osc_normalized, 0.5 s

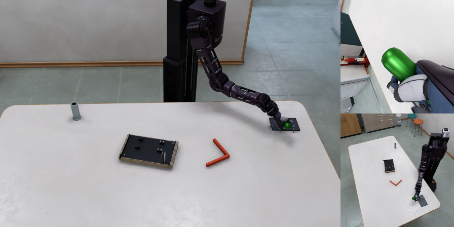R 665 -177 84, 92 39 -4, 21 -56 -80, 0, tips 30 54 86, 17 31 58, 5 29 58, -8 26 54, -18 25 52. Base. Camera 819 -1646 1328, -39 64 -66, 85 53 1

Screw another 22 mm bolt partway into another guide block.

[0.008, -0.015, 0.060, 0.000, 0.000, 0.000, 1.00, 0.000, 0.000, 0.000, 0.000, 0.000, 0.000, 0.000, 0.000, 0.000, 0.000, 0.000, 0.000, 0.000, 0.000, 0.000, 0.000, 0.000, 0.000]
